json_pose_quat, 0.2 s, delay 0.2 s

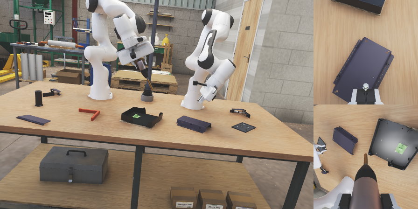R 463 -41 343, 1 49 -87, -7 -87 -49, 37. L 448 330 162, 0 -51 -86, -100 2 -1, 2. Camera 1781 45 527, -95 2 -30, -1 99 10
{"right": {"position": [0.463, -0.041, 0.343], "rotation": [0.254, -0.967, 0.034, 0.005], "gripper": 0.037}, "left": {"position": [0.448, 0.330, 0.162], "rotation": [0.183, 0.675, -0.690, 0.189], "gripper": 0.002}}

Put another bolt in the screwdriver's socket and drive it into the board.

{"right": {"position": [0.454, 0.054, 0.343], "rotation": [0.324, -0.946, 0.013, 0.000], "gripper": 0.027}, "left": {"position": [0.450, 0.256, 0.189], "rotation": [0.234, 0.665, -0.669, 0.235], "gripper": 0.000}}
